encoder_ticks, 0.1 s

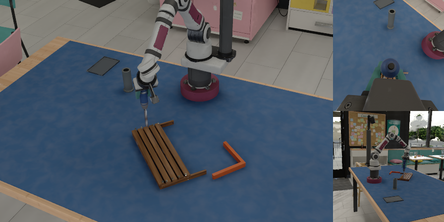R joints -2 33 95 -52 94 119, 330 -83 173, -40 -41 -82, -71 70 0, 30. Camera 1446 665 1130, -68 -40 -61, -46 88 -6
2023,2427,3133,1455,3123,3397,30

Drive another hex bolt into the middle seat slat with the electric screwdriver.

2023,2430,3134,1455,3120,3399,1
